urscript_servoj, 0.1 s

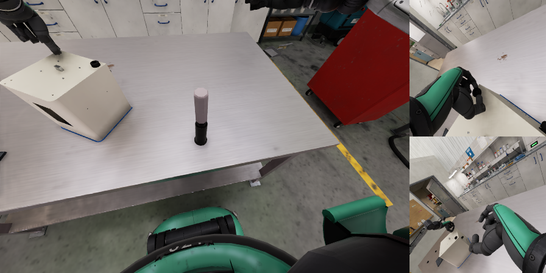R joints 99 78 -75 105 145 -32 25, 563 -184 360, 0 97 -26, 100 2 8, 20, tips 17 22 107, 17 71 108, 7 44 74, -10 40 66, -21 39 59. L joints 103 44 -79 72 56 -81 57, 700 320 198, 0 0 -100, -86 -50 0, 9, tips 18 -29 106, 18 -62 107, 7 -45 65, -10 -42 58, -21 -41 53. Torso joints 171. Base. Camera 170 -18 439, 51 -15 -85, -21 -98 5
servoj([1.7282, 1.3604, -1.3117, 1.8376, 2.5253, -0.5600, 0.4411]) # right
rq_move(202) # right
set_thumb([0.017, 0.022, 0.107]) # right
set_index([0.017, 0.071, 0.108]) # right
set_middle([0.007, 0.044, 0.074]) # right
set_ring([-0.010, 0.040, 0.066]) # right
set_little([-0.021, 0.039, 0.059]) # right
servoj([1.8013, 0.7665, -1.3702, 1.2509, 0.9725, -1.4112, 0.9950]) # left
rq_move(230) # left
set_thumb([0.018, -0.029, 0.106]) # left
set_index([0.018, -0.062, 0.107]) # left
set_middle([0.007, -0.045, 0.065]) # left
set_ring([-0.010, -0.042, 0.058]) # left
set_little([-0.021, -0.041, 0.053]) # left
set_torso([0.171])
set_base([0.000, 0.000, 0.0000])

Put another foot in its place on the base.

servoj([1.7972, 0.7728, -1.3698, 1.2584, 0.9718, -1.4095, 0.9975]) # left
rq_move(237) # left
set_thumb([0.017, -0.030, 0.105]) # left
set_index([0.018, -0.058, 0.106]) # left
set_middle([0.007, -0.044, 0.066]) # left
set_ring([-0.010, -0.042, 0.059]) # left
set_little([-0.021, -0.040, 0.053]) # left
